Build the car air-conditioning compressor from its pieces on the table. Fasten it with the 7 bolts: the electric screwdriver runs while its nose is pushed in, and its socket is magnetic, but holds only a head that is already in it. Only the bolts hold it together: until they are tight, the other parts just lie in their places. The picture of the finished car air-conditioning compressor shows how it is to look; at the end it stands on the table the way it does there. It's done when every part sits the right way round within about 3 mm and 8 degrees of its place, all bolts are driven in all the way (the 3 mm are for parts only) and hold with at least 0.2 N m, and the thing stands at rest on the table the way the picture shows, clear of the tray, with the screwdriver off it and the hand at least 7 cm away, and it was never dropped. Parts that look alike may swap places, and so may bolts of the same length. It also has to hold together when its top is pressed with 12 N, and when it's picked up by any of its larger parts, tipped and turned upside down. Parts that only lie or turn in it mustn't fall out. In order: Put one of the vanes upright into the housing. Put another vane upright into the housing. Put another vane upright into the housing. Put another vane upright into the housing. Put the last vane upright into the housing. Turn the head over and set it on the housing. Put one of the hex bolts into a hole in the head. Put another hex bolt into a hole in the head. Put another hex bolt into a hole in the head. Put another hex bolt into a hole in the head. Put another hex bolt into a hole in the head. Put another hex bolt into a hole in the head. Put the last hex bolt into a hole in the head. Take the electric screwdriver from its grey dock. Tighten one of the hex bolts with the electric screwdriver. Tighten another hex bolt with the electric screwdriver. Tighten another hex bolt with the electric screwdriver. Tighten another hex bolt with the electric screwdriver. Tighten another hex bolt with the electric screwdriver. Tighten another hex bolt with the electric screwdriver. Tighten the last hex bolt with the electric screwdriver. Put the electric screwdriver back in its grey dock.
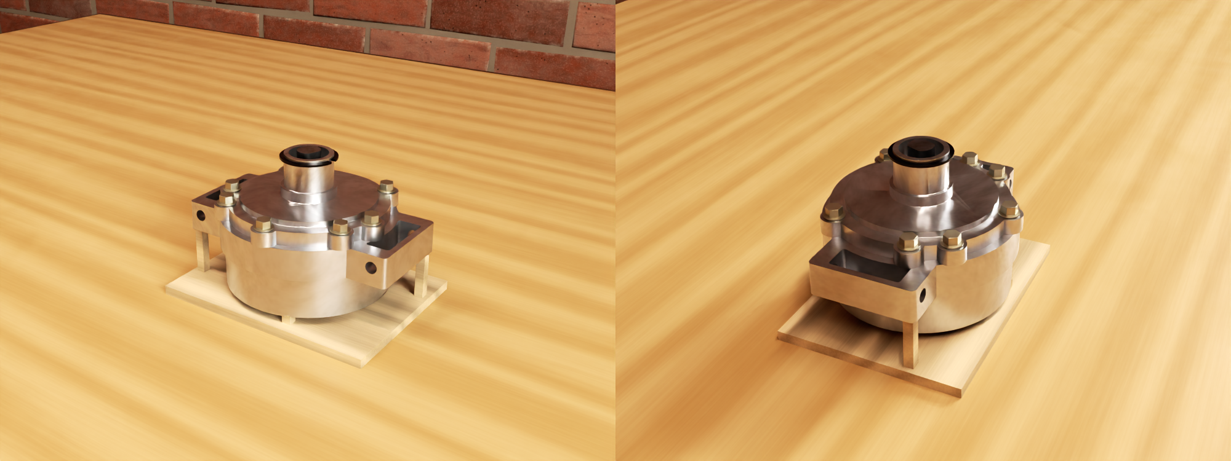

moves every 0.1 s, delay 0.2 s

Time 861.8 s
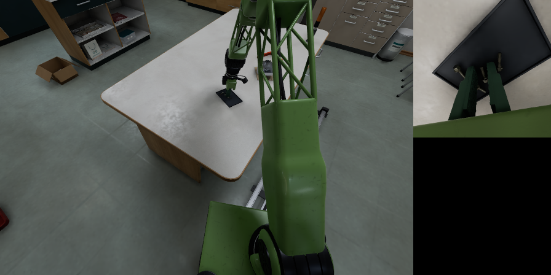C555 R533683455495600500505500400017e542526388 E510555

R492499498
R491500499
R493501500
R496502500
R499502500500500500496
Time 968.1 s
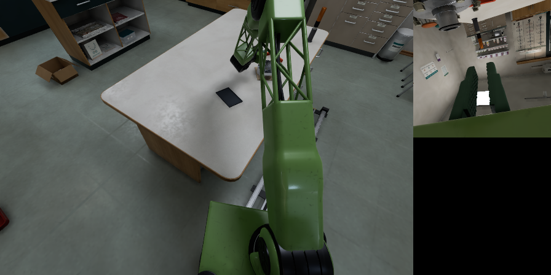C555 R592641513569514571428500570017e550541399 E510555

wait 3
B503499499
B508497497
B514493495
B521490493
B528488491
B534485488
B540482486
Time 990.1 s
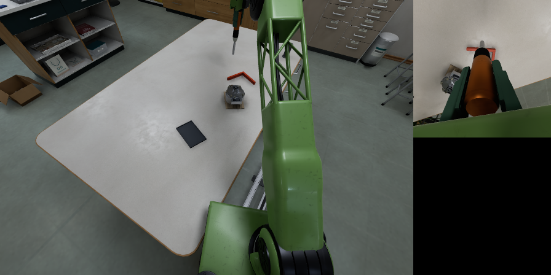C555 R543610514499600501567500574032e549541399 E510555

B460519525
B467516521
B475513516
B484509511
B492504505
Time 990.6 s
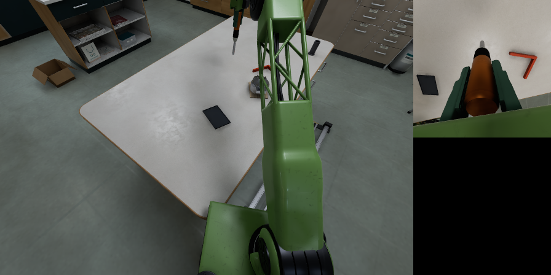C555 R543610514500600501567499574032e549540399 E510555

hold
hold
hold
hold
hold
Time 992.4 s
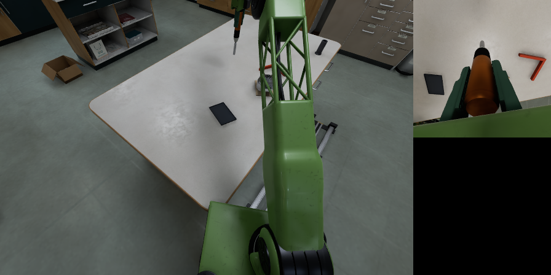C555 R546610513499600501567500574032e550539397 E510555

R547500476
R548500475
R547499472
R546498471
R546500473
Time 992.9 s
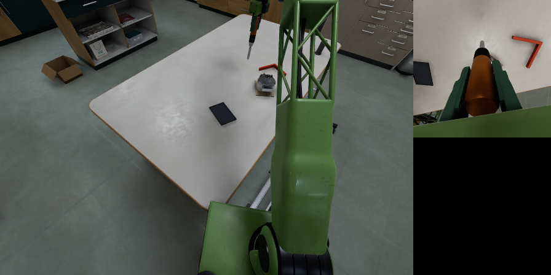C555 R568612502499600501567500574032e562525388 E510555

R545502475
R544503476
R537505479
R523510487
R510512494
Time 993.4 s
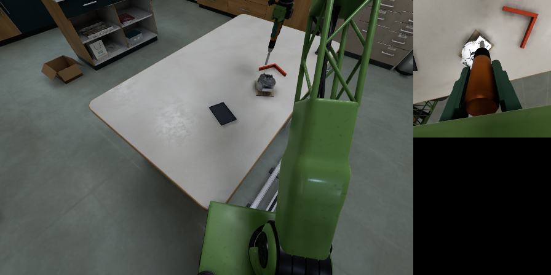C555 R592612488499600501567499574032e575515378 E510555

R504508498
R502504498
hold
hold
hold
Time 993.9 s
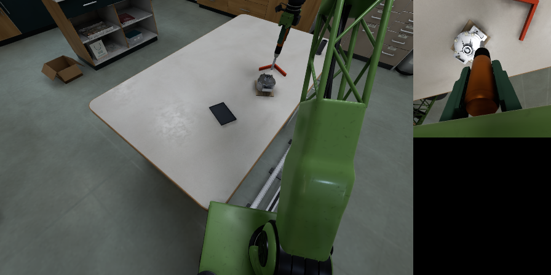C555 R599617484499600501567499574032e579515377 E510555

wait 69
R500501498
R502506494
R503510492
R503511492
R502509494
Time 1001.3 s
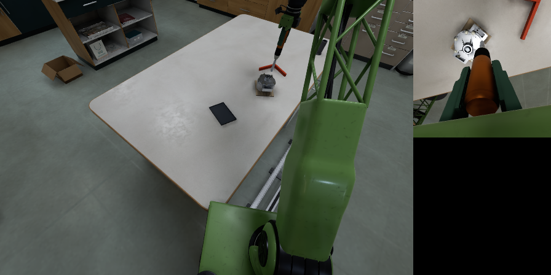C555 R600620482500600501567499574032e579514376 E510555

R502506497
R501503498
R500501499
hold
hold
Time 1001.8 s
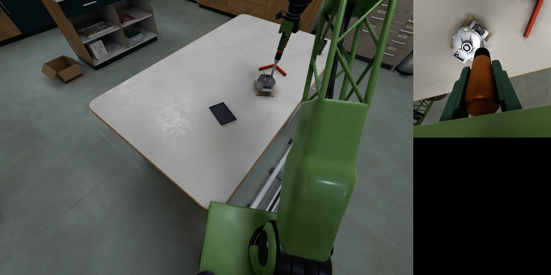C555 R601624480500600501567499574032e580514376 E510555

hold
hold
hold
hold
R500500500
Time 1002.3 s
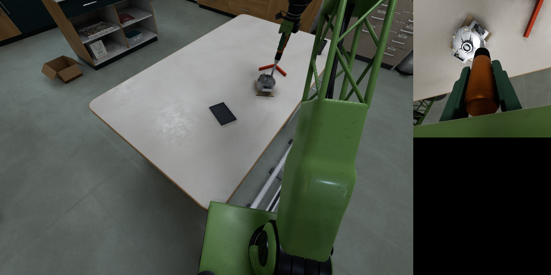C555 R601624480500600501567499574032e580514376 E510555

R500503500
R500505500
R500506500
hold
R500505500
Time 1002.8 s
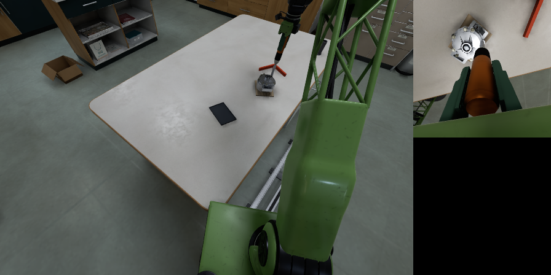C555 R601625480500600502567499574032e580514376 E510555

hold
R500505500
R500505500
R501506500
hold
R501506500
R501506500
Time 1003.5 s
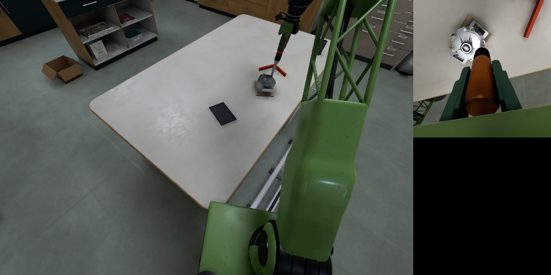C555 R601625480500600502567499574032e580514376 E510555

R502506499
hold
hold
R501506500
hold
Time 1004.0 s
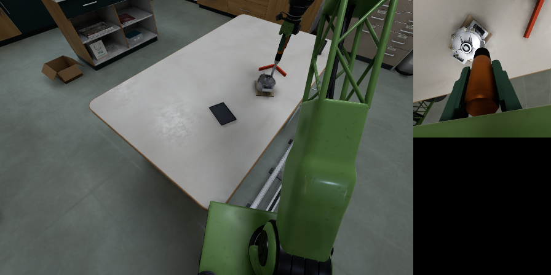C555 R601625480498600502567500574032e581514376 E510555

R501507500
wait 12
R501506500
hold
R501507500
R501507499
hold
hold
R501507500
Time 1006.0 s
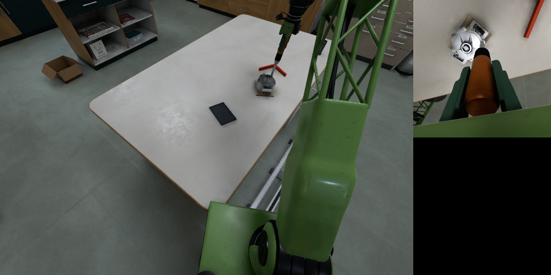C555 R601625480498600502567500574032e581514376 E510555

hold
hold
R501506500
hold
R501507500
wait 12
R501506501
R500507500
hold
R501507499
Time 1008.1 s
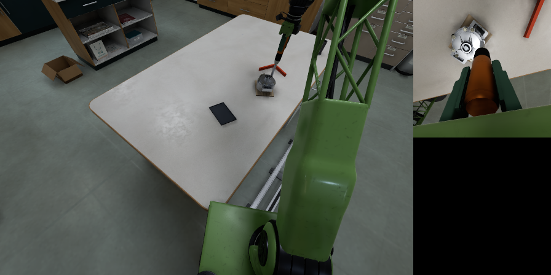C555 R601625480498600501567500574032e581514376 E510555

R502507499
hold
R502507500
R501507501
hold
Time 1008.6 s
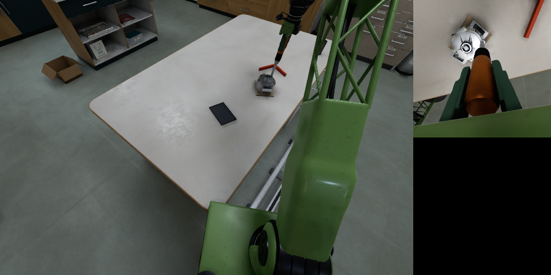C555 R602625480498600502567500574032e581514376 E510555

R500508500
hold
R501507500
hold
hold
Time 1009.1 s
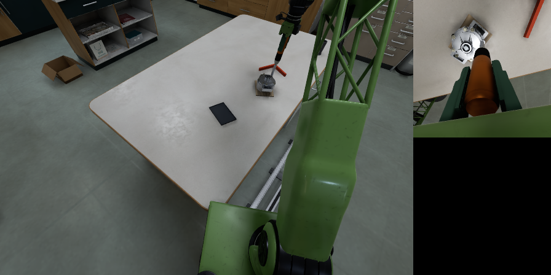C555 R601625480499600502567500574032e581514376 E510555

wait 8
R501502500
R501497500
R500491501
R498487504
R495486505
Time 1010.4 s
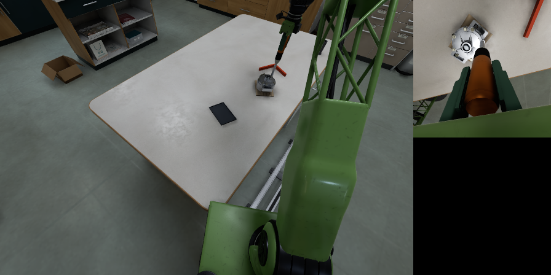C555 R602624480499600501567500574032e581514376 E510555

R494490505
R496495504
R497497502
R499498500
hold
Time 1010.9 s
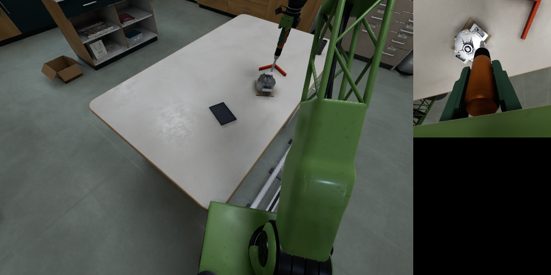C555 R599619482500600501567499574032e579514376 E510555

hold
R500499500
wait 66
R502502499
R504506497
R504508495
R503507494
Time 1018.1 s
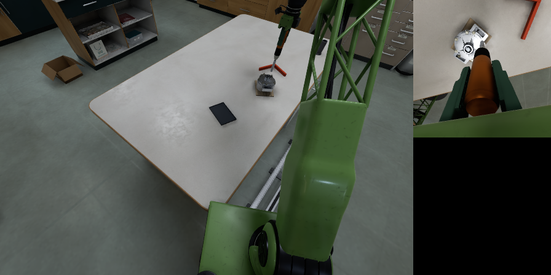C555 R599619482500600501567499574032e579514376 E510555

R502505496
R501503499
R500501500
hold
hold
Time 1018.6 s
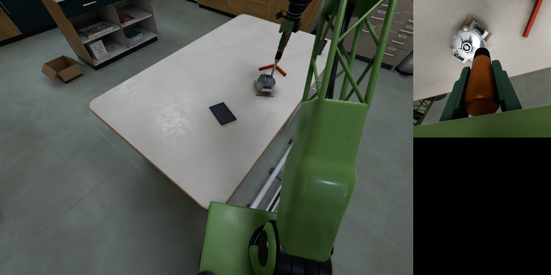C555 R601623480500600501567499574032e580514376 E510555

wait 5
R500501500
R500504499
R500506499
R500506499
R500507500
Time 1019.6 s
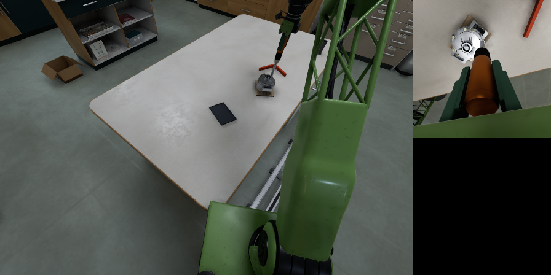C555 R601624480500600501567499574032e580514376 E510555

hold
R500505500
hold
R500506500
hold
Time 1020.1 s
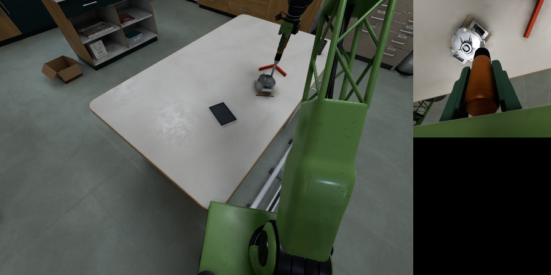C555 R601625480500600502567499574032e580514376 E510555

R501507500
hold
R502506499
R502506499500500499500
hold
R501507500
hold
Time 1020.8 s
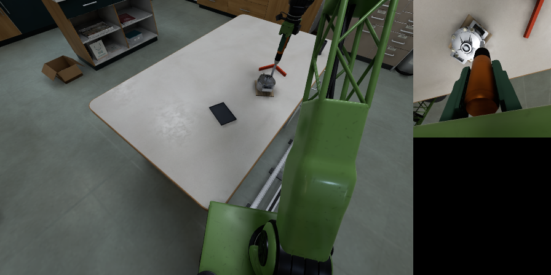C555 R601625480499600503567499574032e581514376 E510555

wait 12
R502507500
hold
R501507500
hold
hold
hold
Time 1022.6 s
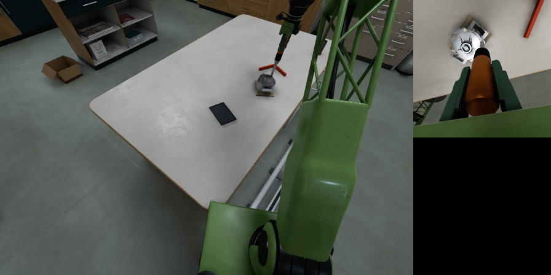C555 R601625480499600502567499574032e581514376 E510555

hold
R502507500
hold
hold
R501507500
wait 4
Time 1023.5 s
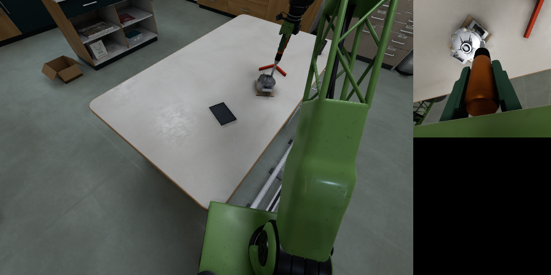C555 R601625480498600502567499574032e581514376 E510555

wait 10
R502507501
R501507501
R500507500
R500506499
R501507499
R502507499
R503507500
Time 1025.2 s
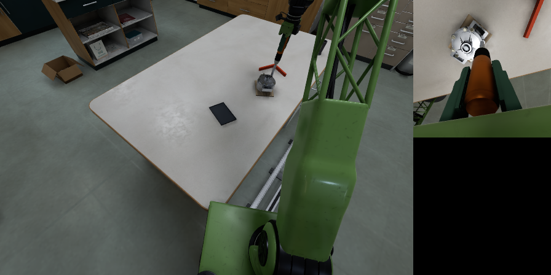C555 R601625480499600502567499574032e581514376 E510555

R502507501
hold
hold
R501507500
hold
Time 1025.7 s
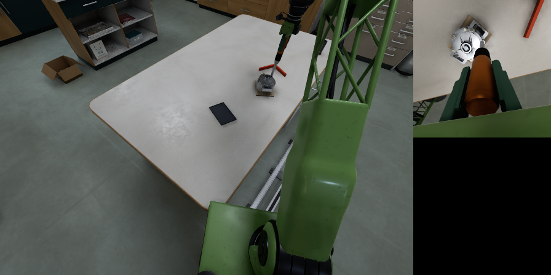C555 R602625480498600502567500574032e581514376 E510555

hold
hold
R501508500
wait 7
R501507500
R501502500
R501496499
R499490501
R497488503
R495488505
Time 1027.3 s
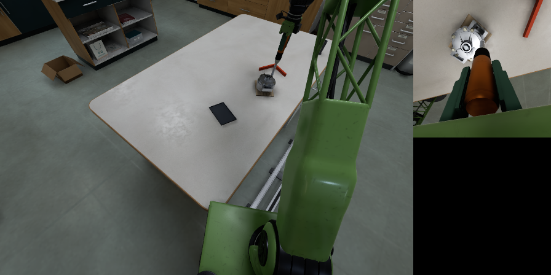C555 R602623480499600502567499574032e580513375 E510555

R495490504
R496494504
R498496503
hold
hold
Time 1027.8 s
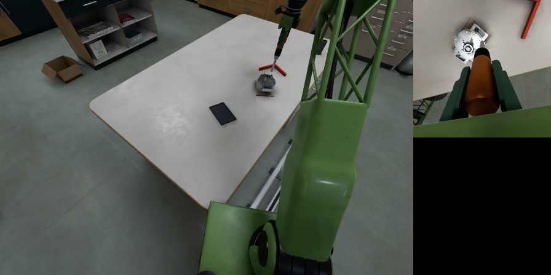C555 R599619482500600502567499574032e579513375 E510555

R499499500
hold
hold
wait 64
R502502498
R504506497
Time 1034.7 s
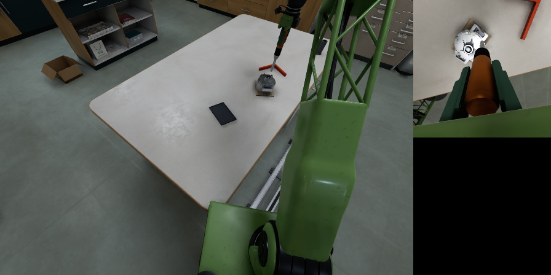C555 R599619482500600502567499574032e579513376 E510555

R505508496
R505508497
R503506497
R501504498
hold
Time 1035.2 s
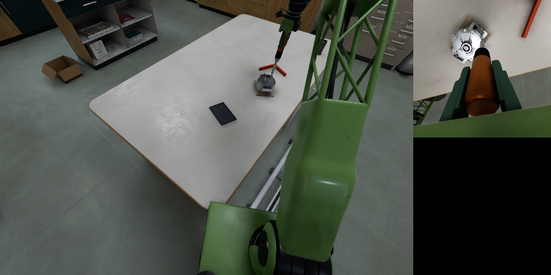C555 R601623481500600502567499574032e580514376 E510555

R500499500
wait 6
R500501500
R500504499
R500506499499500500500
R500507500
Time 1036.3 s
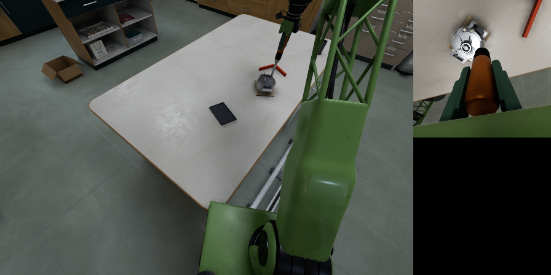C555 R601624480500600502567499574032e580514376 E510555

hold
R499502500
R500504500
R500505500
hold
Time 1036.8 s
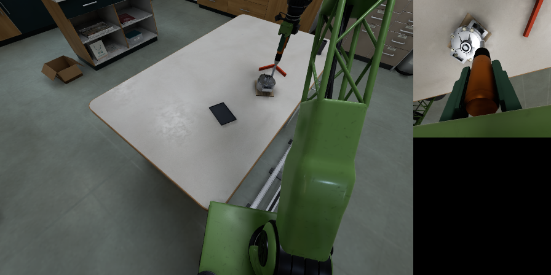C555 R601625480501600501567499574032e580515377 E510555

R500505500
R501505499
R501505499
R501505499
R501505499
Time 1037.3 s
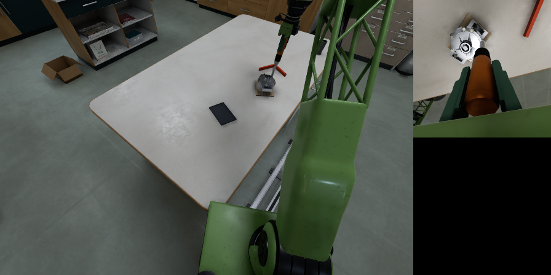C555 R601626480500600501567499574032e580515377 E510555

R501506499
hold
hold
R500507499
hold
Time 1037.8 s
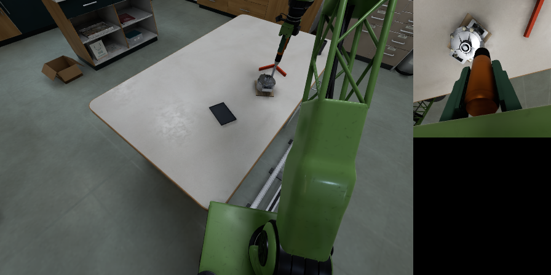C555 R602626480499600502567499574032e581515377 E510555

hold
hold
hold
hold
hold
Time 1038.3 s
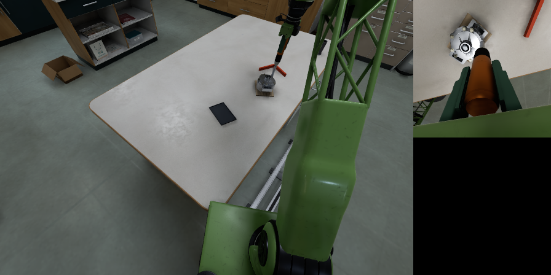C555 R602626480499600502567499574032e581515377 E510555

hold
hold
hold
hold
hold
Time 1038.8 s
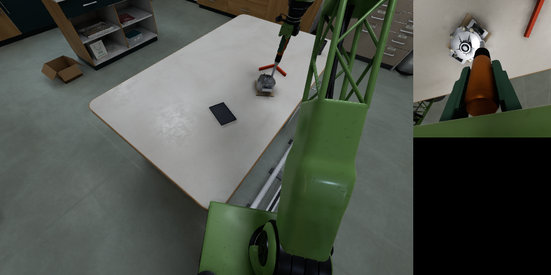C555 R602627480499600502567499574032e581515377 E510555

R500506500
hold
R500506499
R501507499
hold
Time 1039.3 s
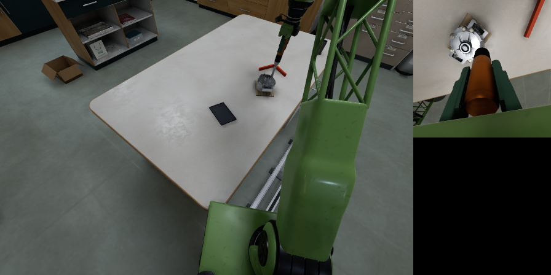C555 R602627480500600501567499574032e581515377 E510555

hold
hold
hold
hold
hold
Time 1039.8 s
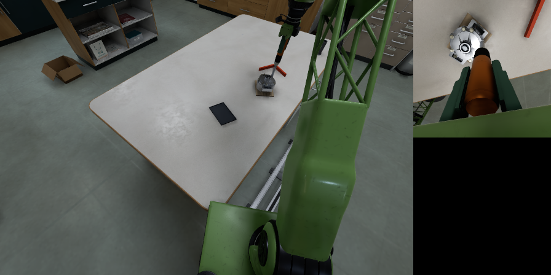C555 R602627480499600502567499574032e581515377 E510555

R500506499
hold
R500507499
hold
hold
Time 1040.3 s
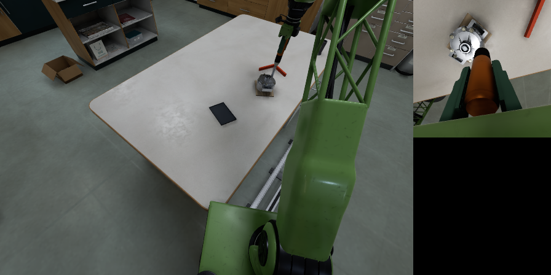C555 R602627480499600502567499574032e581515377 E510555

hold
hold
hold
R500507500
hold
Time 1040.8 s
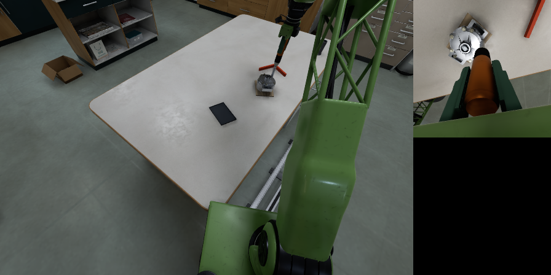C555 R602628480499600502567499575032e581515377 E510555

hold
hold
hold
hold
hold
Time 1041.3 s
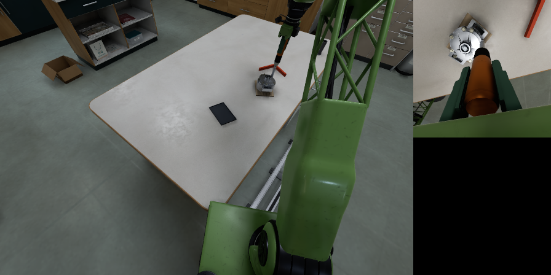C555 R602628480500600502567499574032e581515377 E510555

hold
hold
hold
hold
hold
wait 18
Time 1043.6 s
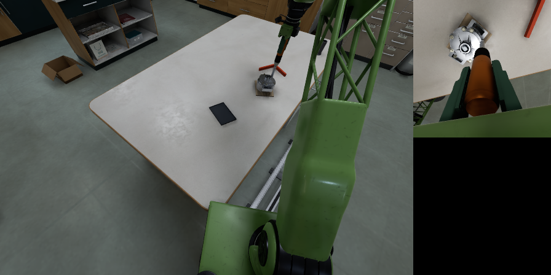C555 R602628480500600502567499574032e581515377 E510555

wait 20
R500505499
R500499499
R499491499
R493484500500501500500
R484480501499503500500
R470485502499505500500
R460495501500506499500
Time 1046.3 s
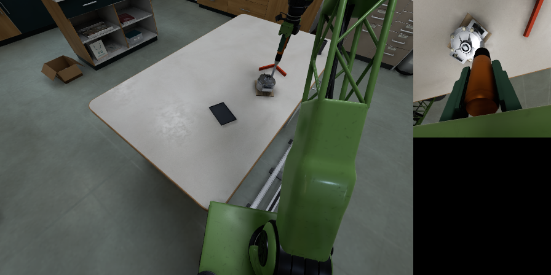C555 R601624480500600501568499573032e580514376 E510555

R458499493501501500500
R465497486501497501500
R476497485500495501500
R485498489499496500500
R492500494
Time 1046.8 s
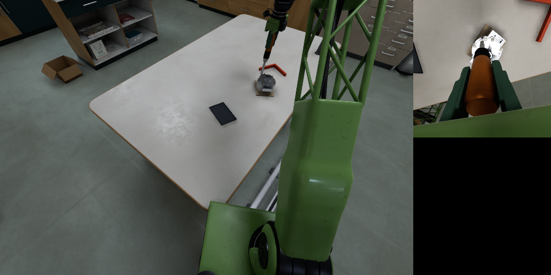C555 R582621477500600502571499571032e569509373 E510555

R496500497500499500500
hold
hold
R500499500
hold
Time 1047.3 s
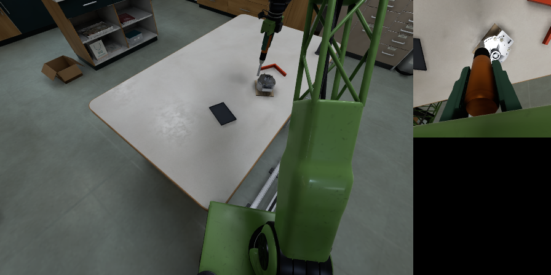C555 R578621474500600501568499574032e567507370 E510555

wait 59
R501500499
R504502496
R507503495
R507504495
R504504496
R502503497
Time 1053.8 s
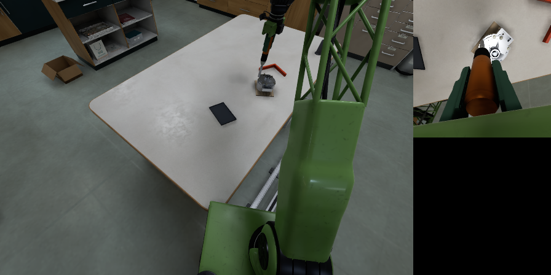C555 R580622473500600501568499574032e568506370 E510555

R500501499
hold
hold
hold
hold
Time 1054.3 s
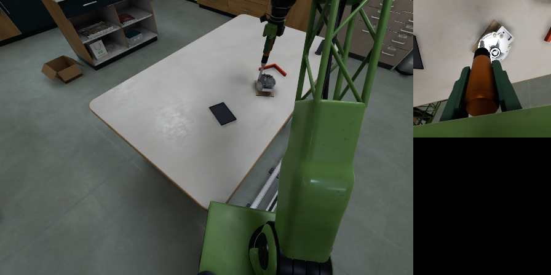C555 R580624472500600501568499574032e568506370 E510555

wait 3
R500500500
R500503500
R500505500
R500507500
hold
hold
R501505500
